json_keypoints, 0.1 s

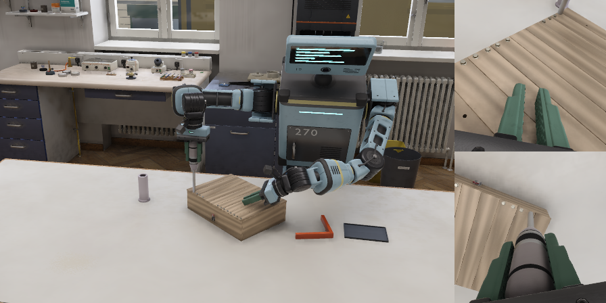R 479 -453 983, 3 0 -100, -9 -100 0, 32. L 537 -247 858, -8 -86 -50, -100 9 0, 13. Base. Camera 2054 -68 1643, -92 -15 -37, -17 99 1
{"right": {"points": [476.2, -452.8, 1102.7, 481.6, -427.3, 982.7, 477.1, -479.3, 982.7]}, "left": {"points": [545.8, -143.3, 917.7, 520.1, -245.3, 857.6, 553.1, -248.1, 857.5]}, "base": [0.0, 0.0, 0.000]}

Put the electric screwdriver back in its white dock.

{"right": {"points": [477.2, -454.0, 1122.9, 481.2, -444.0, 1003.0, 479.5, -463.9, 1002.9]}, "left": {"points": [546.0, -144.0, 912.2, 520.1, -245.3, 851.0, 553.1, -248.2, 850.7]}}
